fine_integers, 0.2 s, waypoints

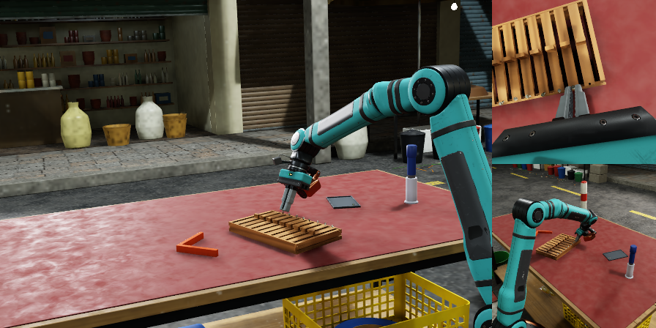R 784 140 50, -6 46 -89, 99 13 0, 6. Base. Camera -666 1140 532, 85 -50 -19, -52 -85 -5
78374,14002,4960,-18142,-20586,-4467,615,0,0,0

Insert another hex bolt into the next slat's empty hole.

78361,14004,4625,-18135,-20594,-4466,512,3,-15,-1
